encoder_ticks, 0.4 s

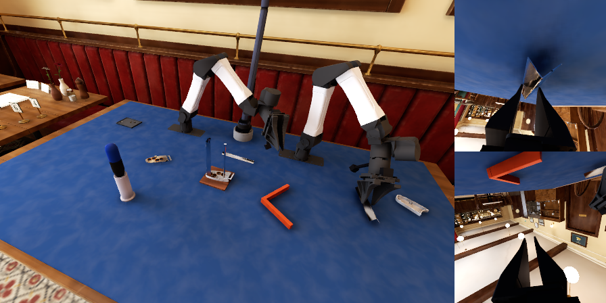R joints 82 25 108 -35 140 2, 263 206 152, 85 52 -9, -53 84 -7, 15. L joints -59 -4 136 19 59 -41, 272 535 27, 65 10 -75, -16 99 -1, 29. Camera 900 226 560, -77 -26 -58, -35 94 4
2979,2332,3276,1649,3638,2072,15,1375,2005,3594,2262,2723,1576,29

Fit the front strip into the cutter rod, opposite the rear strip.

3008,2456,3163,1555,3726,2147,15,1395,1957,3532,2360,2723,1607,26
